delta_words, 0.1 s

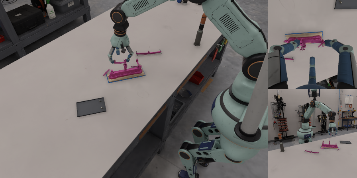R -81 664 862, -8 100 4, -95 -9 29, 70, tips 0 -46 146, 39 23 146, -33 19 146. Base. Camera 836, 0 73 69, 100 1 0

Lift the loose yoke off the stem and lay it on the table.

R right 30 down 21 near 29 tipnear 1 ccw 2 tipright 1 close 15t500505499i495494499m500501499
